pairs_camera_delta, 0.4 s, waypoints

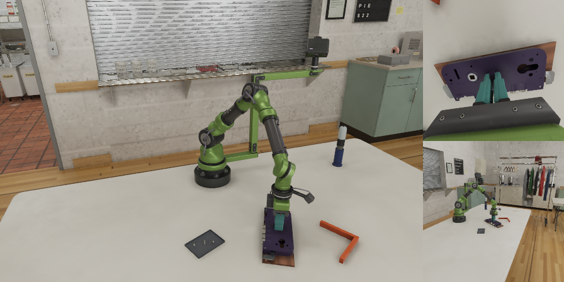R 231 288 1028, 2 91 41, -19 41 -89, 10. Camera 725, -2 -91 -40

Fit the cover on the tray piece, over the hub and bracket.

position x=-2 y=+3 z=+0 rotation rx=+0.5 ry=+0.7 rz=-0.4 grip=-10
